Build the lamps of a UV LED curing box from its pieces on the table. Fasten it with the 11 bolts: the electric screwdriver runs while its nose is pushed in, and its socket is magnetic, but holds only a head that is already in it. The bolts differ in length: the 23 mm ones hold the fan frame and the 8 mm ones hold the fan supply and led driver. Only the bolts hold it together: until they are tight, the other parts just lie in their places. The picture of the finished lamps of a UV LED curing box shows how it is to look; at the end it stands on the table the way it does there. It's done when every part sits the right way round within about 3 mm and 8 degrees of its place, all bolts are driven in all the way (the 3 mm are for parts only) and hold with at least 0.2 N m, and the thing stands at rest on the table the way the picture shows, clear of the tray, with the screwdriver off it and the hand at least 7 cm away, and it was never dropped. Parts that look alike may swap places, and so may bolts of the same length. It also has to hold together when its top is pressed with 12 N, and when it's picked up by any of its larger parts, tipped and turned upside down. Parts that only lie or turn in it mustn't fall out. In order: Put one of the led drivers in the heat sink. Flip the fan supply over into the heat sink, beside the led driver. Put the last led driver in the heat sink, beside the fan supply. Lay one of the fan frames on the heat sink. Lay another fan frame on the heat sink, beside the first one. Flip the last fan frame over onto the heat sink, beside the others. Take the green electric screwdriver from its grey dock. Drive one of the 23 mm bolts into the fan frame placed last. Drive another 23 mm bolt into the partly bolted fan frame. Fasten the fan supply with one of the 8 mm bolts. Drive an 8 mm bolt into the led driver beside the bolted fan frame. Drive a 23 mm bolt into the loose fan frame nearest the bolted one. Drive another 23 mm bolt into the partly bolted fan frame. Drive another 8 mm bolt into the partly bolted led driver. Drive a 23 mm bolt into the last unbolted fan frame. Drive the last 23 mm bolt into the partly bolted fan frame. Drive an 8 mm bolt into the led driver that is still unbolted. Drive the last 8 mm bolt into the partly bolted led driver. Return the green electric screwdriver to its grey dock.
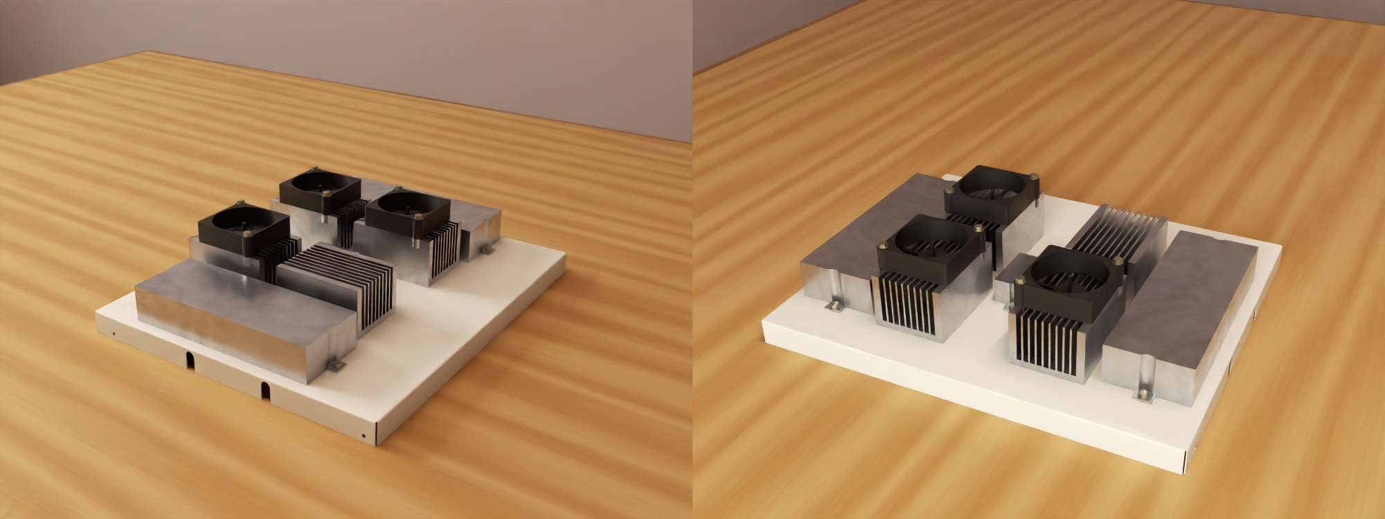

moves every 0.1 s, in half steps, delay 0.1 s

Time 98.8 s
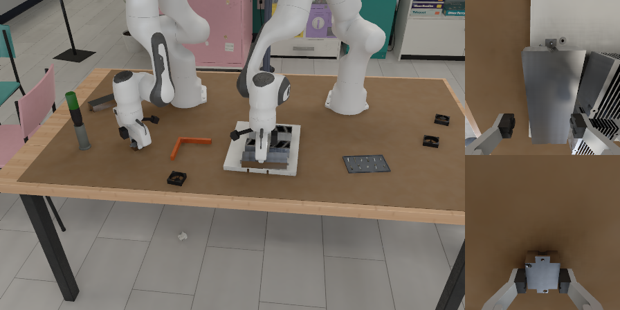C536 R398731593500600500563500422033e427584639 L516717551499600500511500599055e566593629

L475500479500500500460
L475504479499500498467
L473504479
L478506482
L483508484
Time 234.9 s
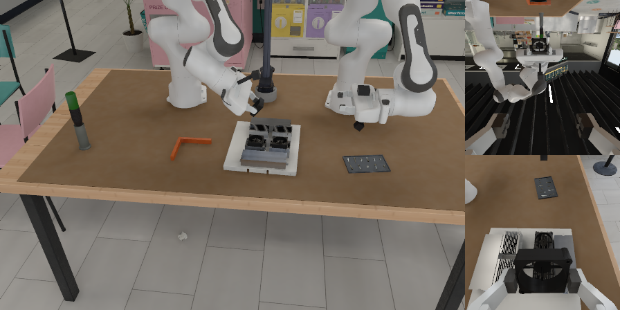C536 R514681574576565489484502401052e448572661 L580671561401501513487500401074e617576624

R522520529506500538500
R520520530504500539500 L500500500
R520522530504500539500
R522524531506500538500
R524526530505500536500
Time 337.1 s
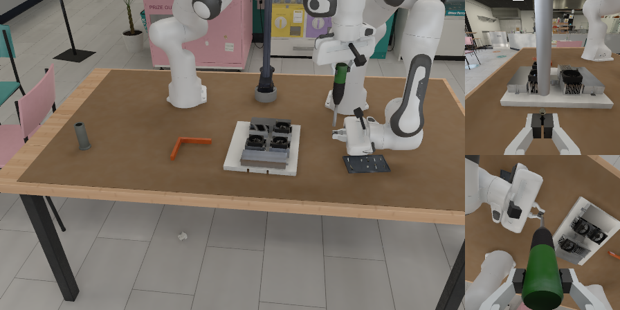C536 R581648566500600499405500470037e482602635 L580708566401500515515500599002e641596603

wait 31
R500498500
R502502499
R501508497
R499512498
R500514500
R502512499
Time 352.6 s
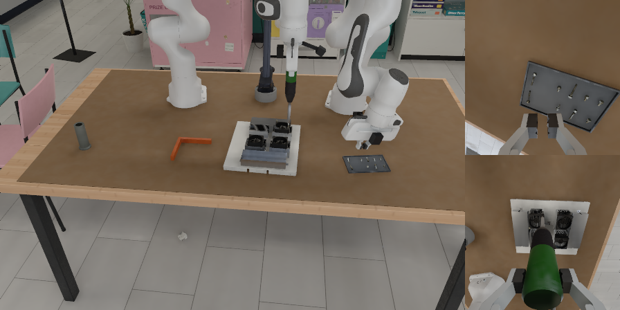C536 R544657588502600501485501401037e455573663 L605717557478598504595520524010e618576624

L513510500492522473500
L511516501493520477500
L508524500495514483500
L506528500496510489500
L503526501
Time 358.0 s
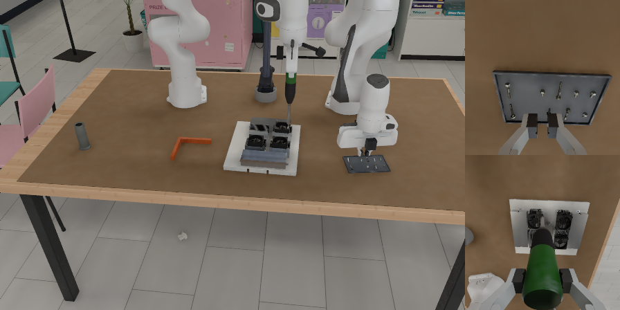C536 R544658587502600501485501401037e455573662 L608724557500600499600500505010e614580618

hold
hold
hold
hold
hold
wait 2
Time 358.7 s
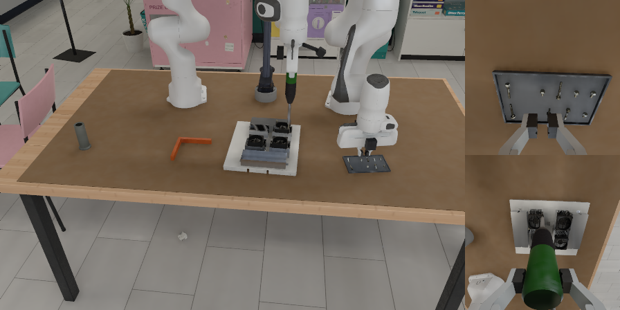C536 R544658587502600501485501401037e455573662 L608724557500600499600500505010e614580618

R498498501
hold
hold
R500496500
hold
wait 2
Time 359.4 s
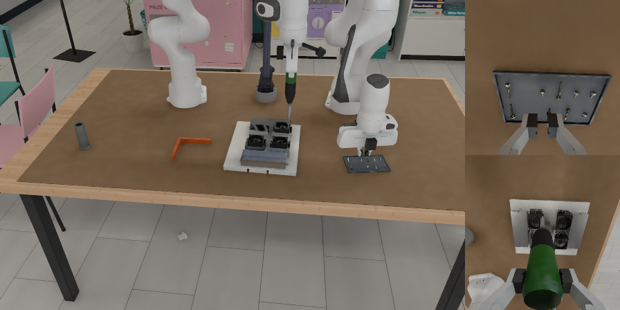C536 R544658588502600501485501401037e455573662 L608724557500600500600500505010e614580618

hold
R500500500
R500504500
R500506500
R500506500
R500506500
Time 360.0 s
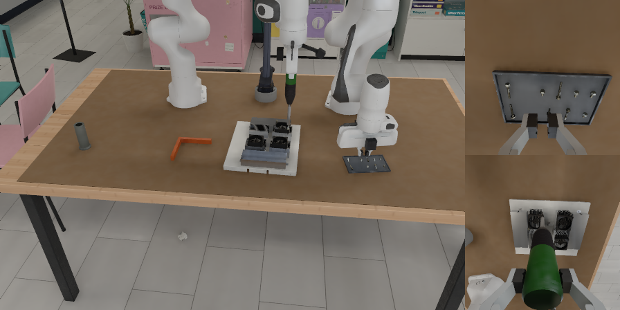C536 R544659588502600501485501401037e455573662 L608724557500600499600500505010e614580618

R500504500
R500504500
R500502500
R500504500
R500502500
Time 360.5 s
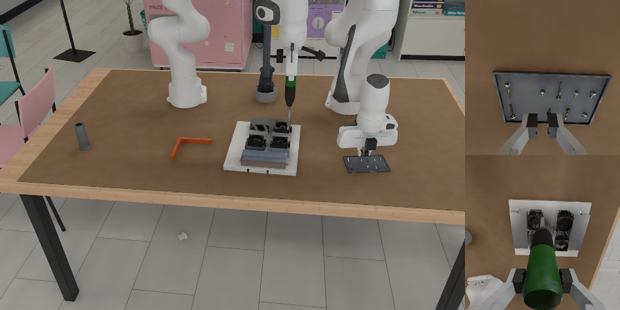C536 R544661588502600501485501401037e455574661 L608724557500600499600500505010e614580618

hold
R500498500
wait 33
L500502500
R502498499 L500508500
L500516500
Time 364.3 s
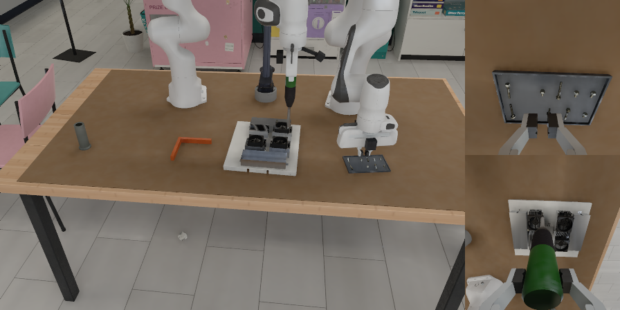C536 R544661588502600501485501401037e455574661 L608724557500600499600500505010e614580618

R503500501 L500524500
R503500501 L500528500
R500502500 L500528500
L500522500
L500514500
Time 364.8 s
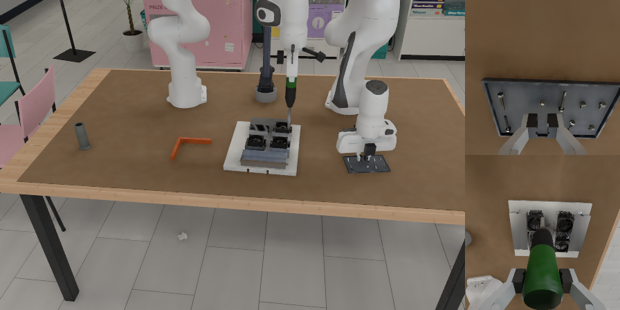C536 R545662588502600501485501401037e455574661 L608730557500600500600500505010e614583612

R500498500
L500502500
L500502500
R502500499
hold
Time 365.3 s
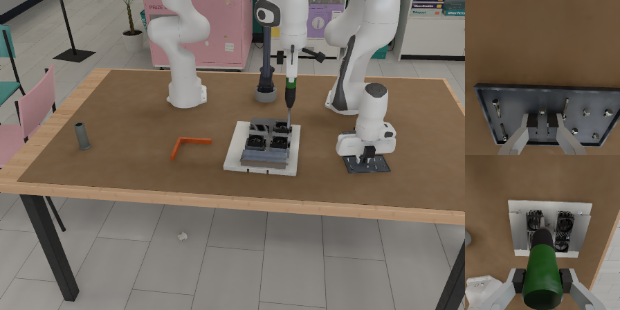C536 R544662588502600501485501401037e455574661 L608732557500600500600500505010e613585610

hold
hold
hold
hold
hold
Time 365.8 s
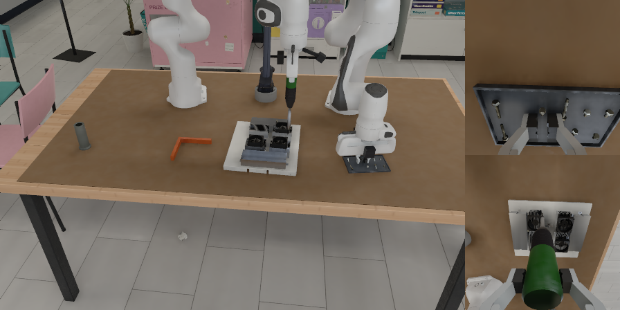C536 R545662587501600501485501401037e455574660 L608732557500600499600500505010e613585610

hold
R500502500
hold
hold
hold
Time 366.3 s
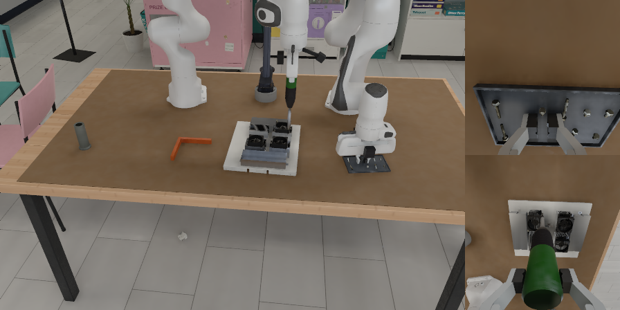C536 R545662587501600501485501401037e455574660 L608732557500600499600500505010e613585610

hold
hold
hold
hold
hold
hold
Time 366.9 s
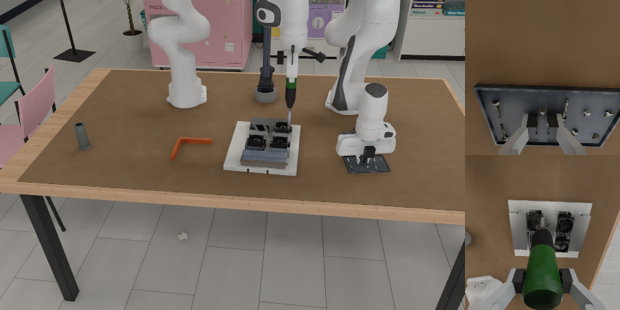C536 R545662588501600501485501401037e455574660 L608732557500600499600500505010e613585610

hold
hold
hold
hold
hold
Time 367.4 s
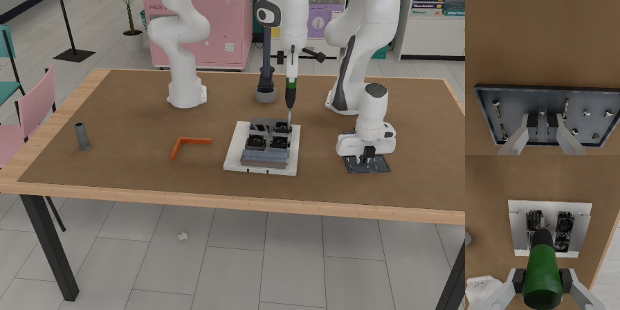C536 R545662588501600501485501401037e455574660 L608732557500600499600500505010e613585610

hold
hold
hold
hold
hold
hold
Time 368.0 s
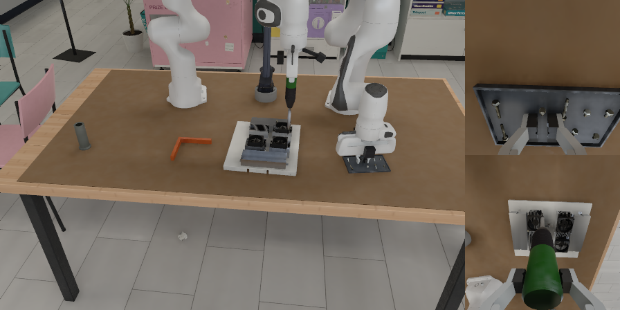C536 R545662588501600501485501401037e455574660 L608732557500600499600500505010e613585610

hold
hold
hold
hold
hold
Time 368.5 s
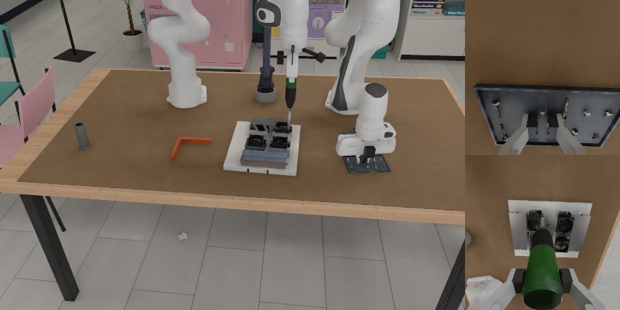C536 R545662588501600501485501401037e455574660 L608732557500600499600500505010e613585610

hold
hold
hold
hold
L500500500500500500497
